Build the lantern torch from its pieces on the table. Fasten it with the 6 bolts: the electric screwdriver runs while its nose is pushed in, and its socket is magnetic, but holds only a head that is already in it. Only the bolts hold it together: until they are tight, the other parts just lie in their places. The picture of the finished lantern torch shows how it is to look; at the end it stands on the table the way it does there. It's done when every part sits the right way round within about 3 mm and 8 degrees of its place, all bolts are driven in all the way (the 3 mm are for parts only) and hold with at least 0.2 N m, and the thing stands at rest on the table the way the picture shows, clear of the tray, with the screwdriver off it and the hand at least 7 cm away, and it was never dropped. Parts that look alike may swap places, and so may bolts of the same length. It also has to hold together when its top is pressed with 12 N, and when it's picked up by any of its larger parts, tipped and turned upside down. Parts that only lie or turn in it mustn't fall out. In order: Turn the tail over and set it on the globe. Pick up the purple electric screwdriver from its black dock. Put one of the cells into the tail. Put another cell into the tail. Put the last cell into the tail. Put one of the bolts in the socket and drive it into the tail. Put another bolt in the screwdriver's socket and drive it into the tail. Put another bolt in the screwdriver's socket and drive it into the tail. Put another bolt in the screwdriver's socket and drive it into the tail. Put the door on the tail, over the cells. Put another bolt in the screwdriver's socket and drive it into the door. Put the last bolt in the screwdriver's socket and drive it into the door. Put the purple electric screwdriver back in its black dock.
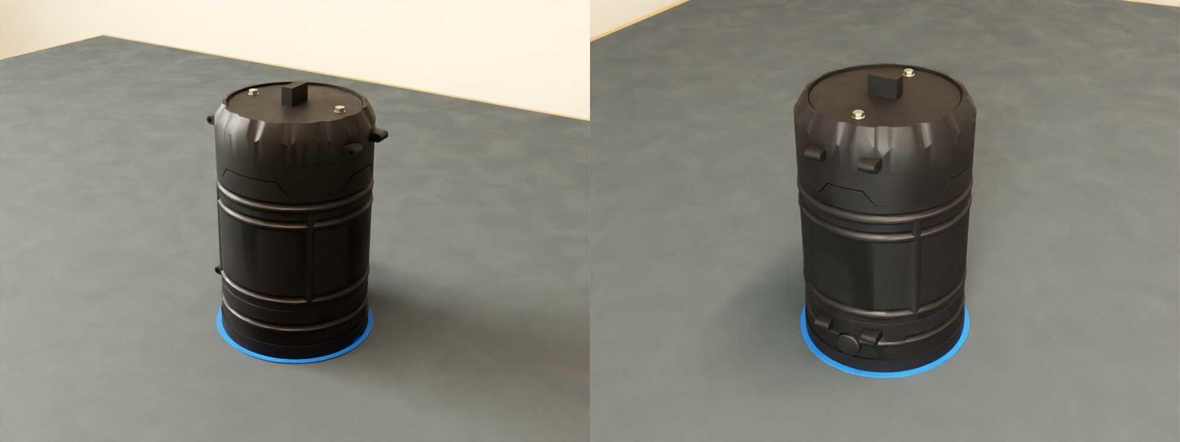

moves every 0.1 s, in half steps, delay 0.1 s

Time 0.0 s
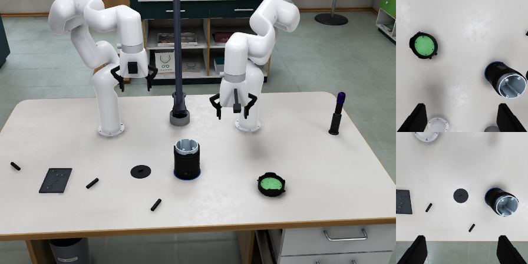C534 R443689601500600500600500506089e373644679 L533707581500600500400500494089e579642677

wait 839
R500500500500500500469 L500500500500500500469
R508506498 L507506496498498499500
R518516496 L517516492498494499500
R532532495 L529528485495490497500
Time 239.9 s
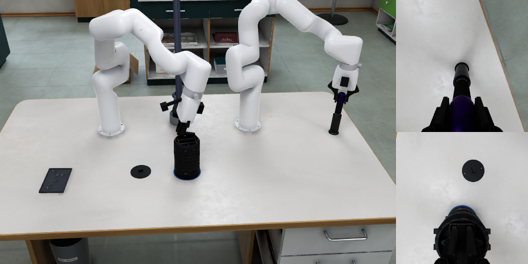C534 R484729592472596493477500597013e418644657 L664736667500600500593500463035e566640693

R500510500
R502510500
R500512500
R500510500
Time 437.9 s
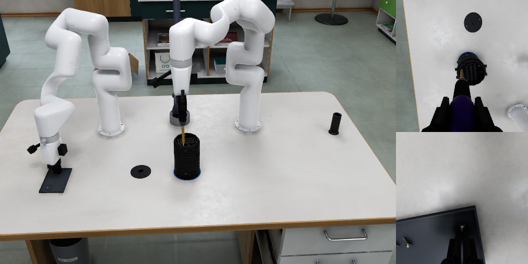C534 R356777591500600500519500598002e392642653 L486695585500600500490500599035e553642667

hold
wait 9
L500500502
L500508502
L500514502
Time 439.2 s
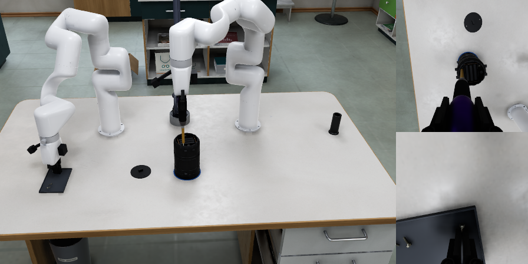C534 R356777591500600500519500598002e392642653 L486695585500600500490500599035e553642667

L500516500
L500510500
L500506500
hold
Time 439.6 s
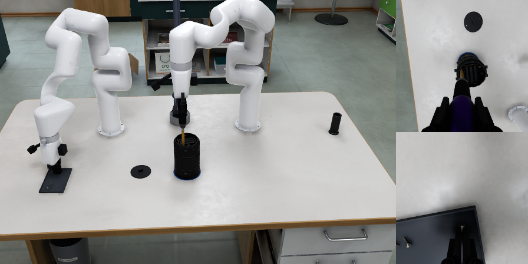C534 R356777591500600500519500598002e392642653 L486698585500600500490500599035e553642668

L501502498
hold
L502502500
hold
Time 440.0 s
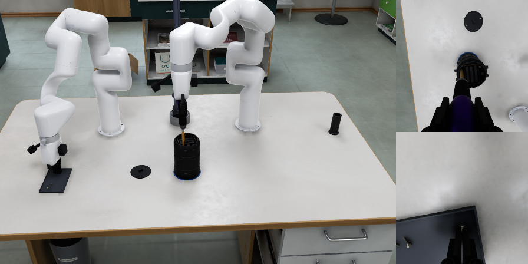C534 R356777591500600500519500598002e392642653 L486699585500600500490500599035e553642668

L500500502
L500502502
hold
L499502502
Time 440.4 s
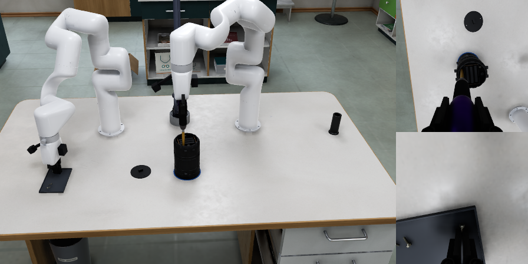C534 R356777591500600500519500598002e392642653 L487699585500600500490500599035e553641668

L498502500
hold
L498502499
L500500498
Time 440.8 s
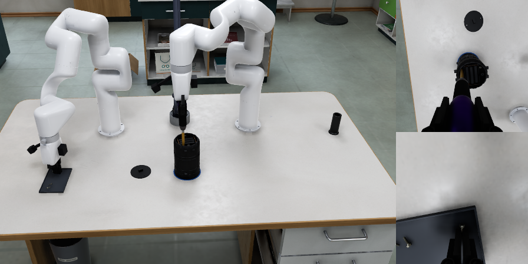C534 R356777591500600500519500598002e392642653 L486700585500600500490500599035e553642668

L501502498
hold
L502502500
L502502501
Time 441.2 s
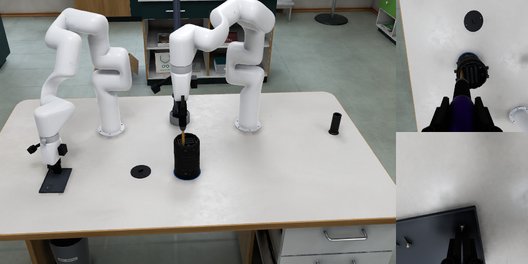C534 R356777591500600500519500598002e392642653 L486700585500600500490500599035e553642668

hold
L500502502
hold
hold
hold
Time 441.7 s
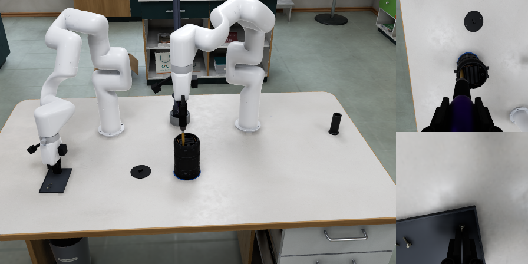C534 R356777591500600500519500598002e392642653 L486700585500600500490500599035e553641668

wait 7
L500504500
L500506500
L500508500
L500508500
L500510500
L500510500
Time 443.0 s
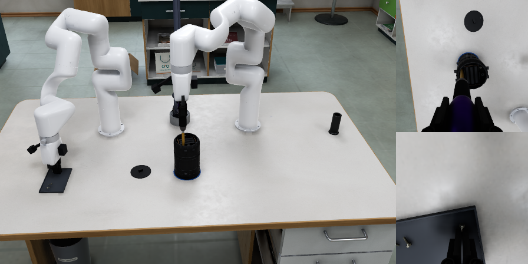C534 R356777591500600500519500598002e392642653 L486701585500600500490500599035e553641668

hold
L500510500
hold
hold
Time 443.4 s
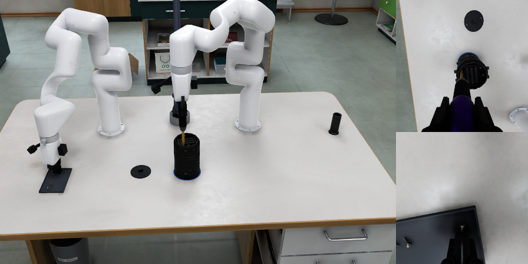C534 R356777591500600500519500598002e392642653 L486701585500600500490500599035e553641668

hold
L500510500
hold
L500512500
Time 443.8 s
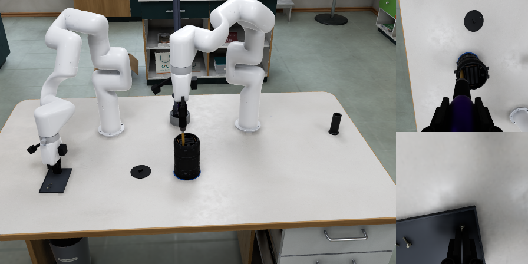C534 R356777591500600500519500598002e392642653 L486701585500600500490500599035e553642668

hold
hold
hold
hold
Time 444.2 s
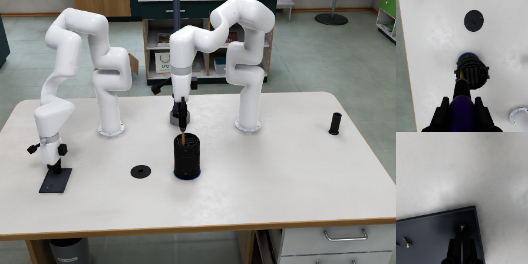C534 R356777591500600500519500598002e392642653 L486702585500600500490500599035e553642668

hold
L500510500
L500512500
hold
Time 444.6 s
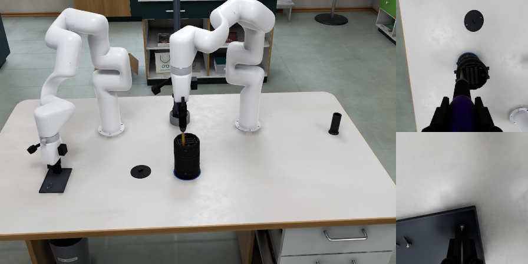C534 R356777591500600500519500598002e392642653 L486702585500600500490500599035e553642668

hold
hold
hold
hold
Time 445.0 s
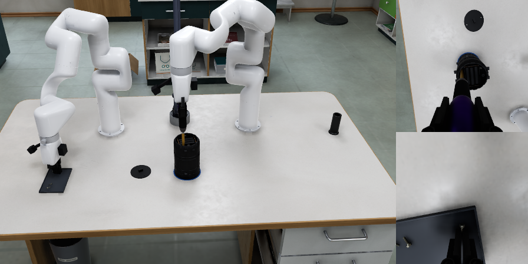C534 R356777591500600500519500598002e392642653 L486702585500600500490500599035e553642668

hold
L500510502
hold
L500512500
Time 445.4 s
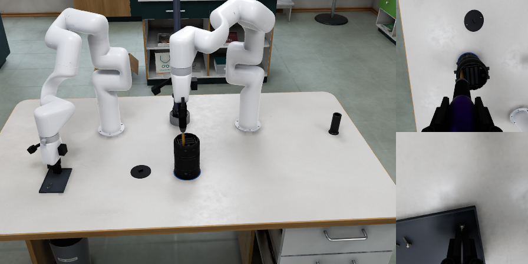C534 R356777591500600500519500598002e392642653 L486702585500600500490500599035e553641668

hold
hold
hold
hold
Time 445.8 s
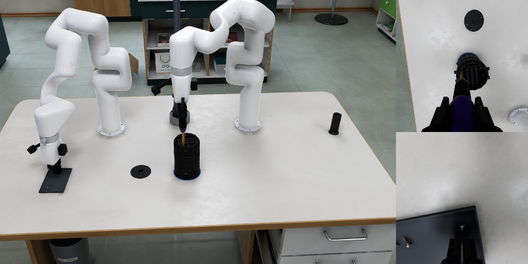C534 R356777591500600500519500598002e392642653 L486702585500600500490500599035e553642668

hold
hold
hold
hold
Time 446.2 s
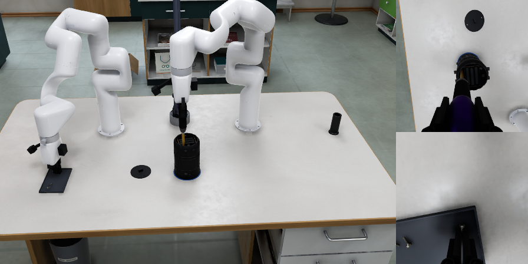C534 R356777591500600500519500598002e392642653 L486702585500600500489500599035e553642668

hold
hold
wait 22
R500502502
R500494502 L500502502
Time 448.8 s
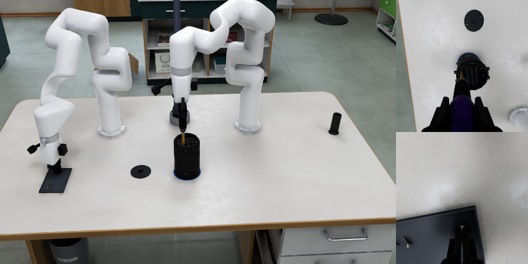C534 R356777591500600500519500598002e392642653 L486702585500600500490500599035e553642668

R500480502 L500488500
R502458500500498500500 L500468500
R501440498500496500500 L498446500
R512428497503482495500 L493428506500518500500
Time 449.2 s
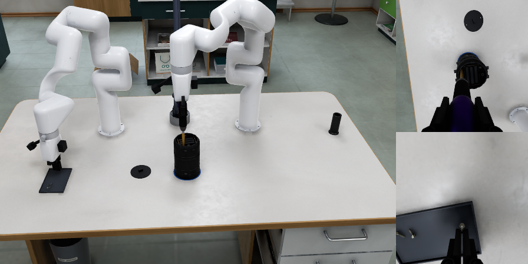C534 R356769591500600500518500598002e392641662 L487697585500600500489500599035e553642668

R526428498507462486500 L487440513500544500500
R540438497510446481500 L478458522500562500500
R547454497509438477500 L472468527500566500500
R554466495506432474500 L469480532500568500500
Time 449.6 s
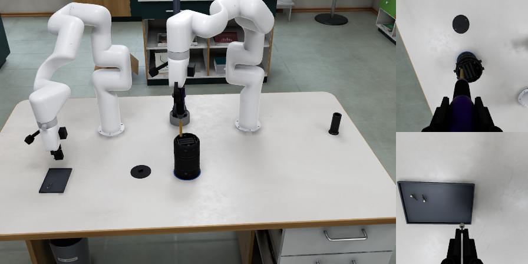C534 R363757591510599507483495598002e392640670 L482687589500600500529500596035e552642667

R554472495504434472500 L469486534500568500500
R556478495501436471500 L467486535500568500500
R558480494499436469500 L466488537500568500500
R560484494496434468500 L467490535500566500500
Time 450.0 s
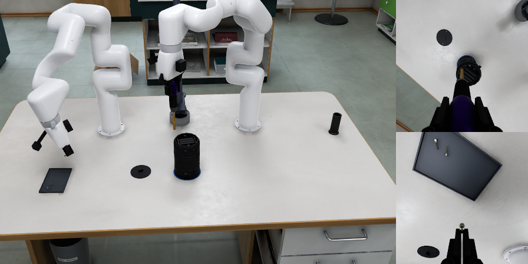C534 R375752590525596516439503580002e392640667 L476685596500600500571500570035e551642668

R560484494494436466500 L473490531500562500500
R559486496492438465500 L477490526500552500500
R559486496489440464500 L481492523500542500500
R559488496489442464500 L485494516500532500500
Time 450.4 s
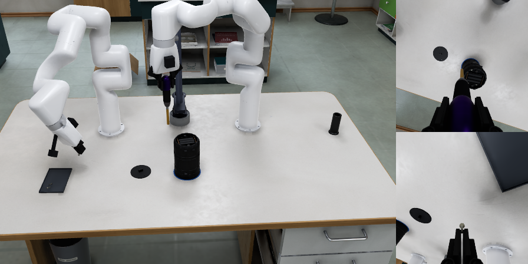C534 R387749589538589525414524544002e393640662 L470683602501600500593499537035e550642668

R561488498486442460500 L487492513500526500500
R559490498484444459500 L490494511500520500500
R557490499480446460500 L494494508500516500500
R559490498480448458500 L495496505500512500500
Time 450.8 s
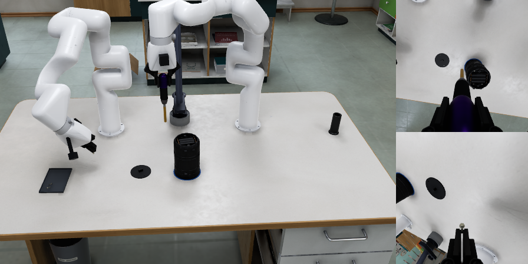C534 R400746589550580533415552503002e395642656 L468682604501600500598499522035e549642668

R560492500477450456500 L495496505500510500500
R560492500475452455500 L497496505500506500500
R557490499475454455500 L497496503500504500500
R557490499472456453500 L497496503500504500500
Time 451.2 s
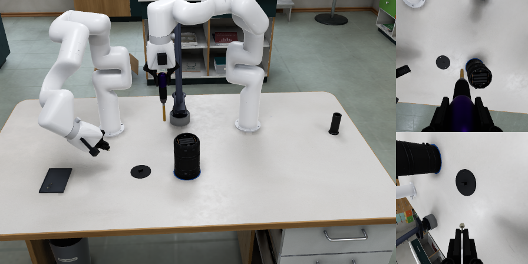C534 R412744589561569540441573464002e396643650 L467682605501600500599499516035e549642668

R562490500472458451500e513512468 L499498502500504500500
R558490501470462452500
R559490504468462450500 L500498500
R557492505466466451500
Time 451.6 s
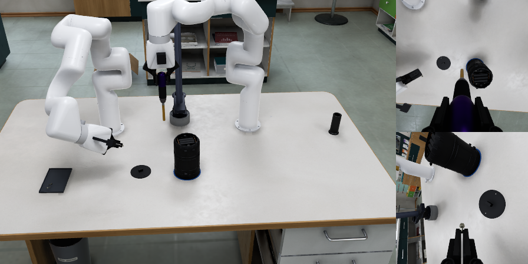C534 R425742589570555546484575436002e398645644 L467682606501600500599499515035e549642668

R557490507465468449500
R558490509465470447500
R558490511463472447500
R557492513463476447500
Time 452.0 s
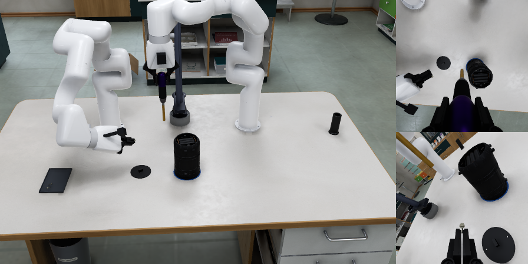C534 R437740591577540550525553419002e399647639 L467682606501600500599500515035e549642668

R558492517460476446500
R558492519463480447500
R557488521464486451500
R555490524472490461500
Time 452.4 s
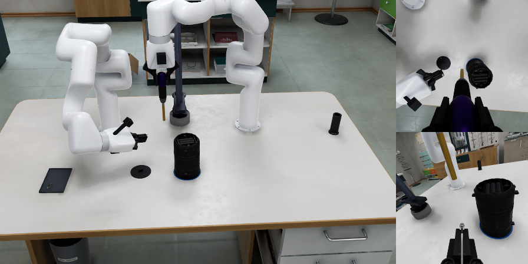C534 R450738595581524554552515416002e400649636 L467682606501600500599499515035e549642668

R549492525481494474500
R543492525489496486500
R536494522
R529494518498500499500
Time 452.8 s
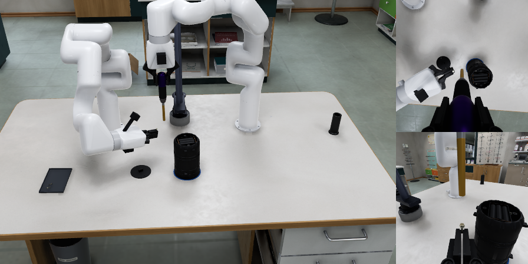C534 R459736600582519554555500417002e402648638 L467682606501600500599499515035e549642668

R523496517
R515498511
R513498509
R510498506
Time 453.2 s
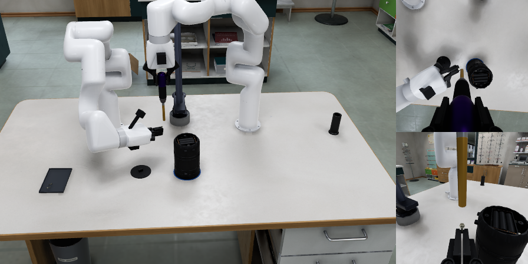C534 R463736602582518554555499417002e402647640 L467682606501600500599499515035e549642668

R509498504
R505500503
R505500503
R502500501
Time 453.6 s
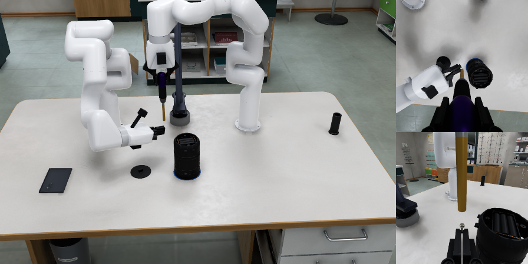C534 R464736603582518554555499417002e402647641 L467682606501600500599499515035e549642668

hold
R500500500
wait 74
L500500500
L498506499
L498514499
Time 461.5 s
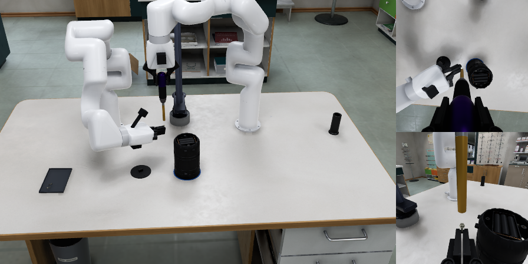C534 R465736603582519554555499417002e402647641 L467682606501600500599500515035e549642668

L500518500
L500514500
R500498500 L500508500
L502508500
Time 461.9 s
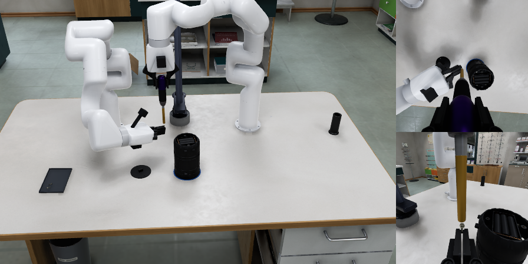C534 R465736603582518554555499417002e402647641 L467686605500600500599500515035e550642668

L502506500
L500504498500496500500
L500500500500474500500
L498500500500448500500
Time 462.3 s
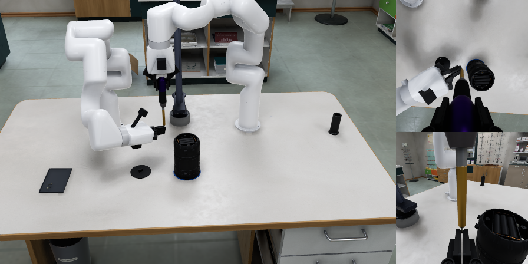C534 R465735603582519554555499417002e402647641 L467687605501600500598499518035e550642669

L498500500500426500500
L498500499500412500500
L500500498500406500500
R500500500 L498500500500406500500
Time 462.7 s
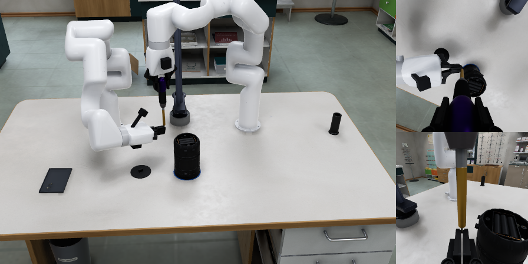C534 R465735603582519554555499417002e402647641 L467687605501600500573499568035e549642669

L500500500500404500500
L500500500500406500500
L500500498500416500500
L498498499500432500500
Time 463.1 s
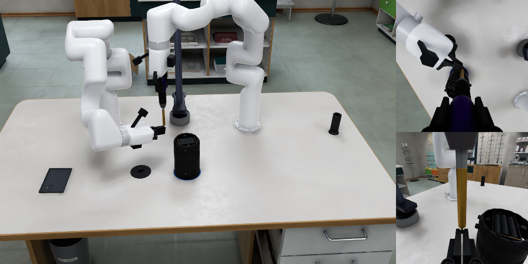C534 R465735603582519554555499417002e402647641 L467687605500600500514500599035e549642669

L500498500500460500500
hold
L500500500
hold
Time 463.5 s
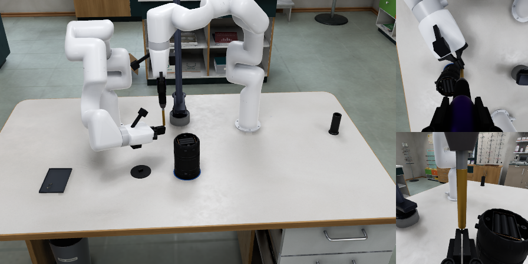C534 R465735603582519554555499417002e402647641 L467687605500600500489500599035e549642669

hold
hold
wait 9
R500500500500500500514
R500500500500500500503
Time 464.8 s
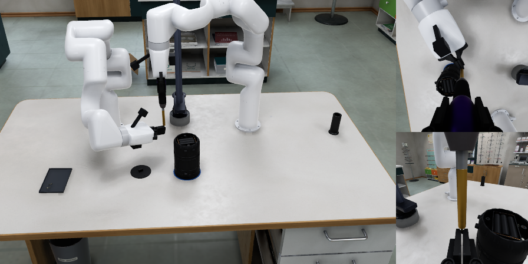C534 R465735603582519554555499417002e402647641 L466688605501600500490500599035e549642669

hold
hold
hold
hold
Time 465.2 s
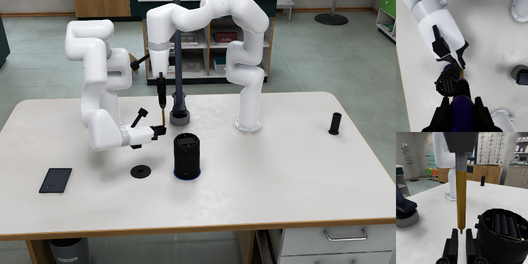C534 R465735603582519554555499417008e402647641 L466688605500600500490500599035e549642669

hold
hold
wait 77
R495500497 L500494500
R486496491 L500482500
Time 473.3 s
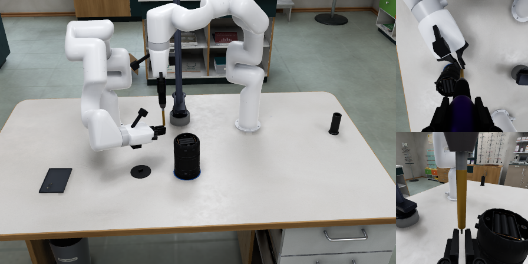C534 R464735603582519554555499417008e402647641 L466687605500600500489500599035e549642669

R473494482500500502500 L504470501
R459494473498500507500 L518462500
R454502470490500517514 L540466495
R455514474478500536500 L567482488
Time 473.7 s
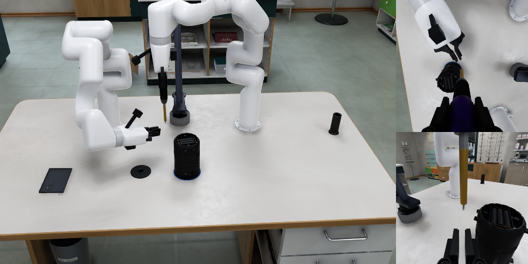C534 R456735598581525553555500416008e401647641 L471681605500600500490500599035e550642670

R466530486469500551500 L582504489
R473540490463500558500 L580518491
R476548493461500561500 L570522492
R479550497462500563500 L554528495
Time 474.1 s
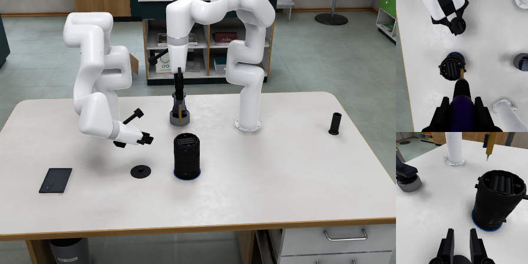C534 R450743595563566542555501416022e400641656 L487684603500600500490500599035e556640680

R479550497461502561500 L534528496
R483546498461502561500 L520530499e513500511
R483540498465502553500 L510526498
R487532497469500544500 L504522499
